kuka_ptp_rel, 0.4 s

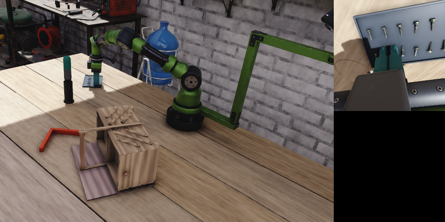R joints 56 64 -51 71 27 79 -90, 66 -535 15, 1 0 -100, -66 -75 0, 6. Camera 1016 626 708, -71 -51 -49, -63 77 12

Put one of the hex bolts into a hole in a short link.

PTP_REL {A1 -0.62, A2 -0.91, A3 -0.89, A4 0.27, A5 -0.53, A6 1.00, A7 1.66}
GRIP(0.0)
